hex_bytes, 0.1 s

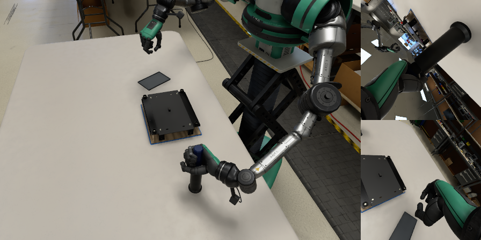R -117 594 1074, 0 100 1, -67 0 -74, 3, tips 18 34 106, 18 60 108, 6 43 74, -10 40 66, -22 40 60. L -4 676 521, -100 7 -3, 2 -13 -99, 0, tips 35 -64 103, 20 -38 68, 5 -37 68, -9 -33 63, -23 -32 61. Base. Camera 819, 0 68 73, 100 -1 0

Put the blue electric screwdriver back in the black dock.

800800800800800800FA08008008008008008008008008008008008008008008007FC8057FA800800800FFF7CD90A89080C76A93D8007959227FA7EE8E880681787E800800800
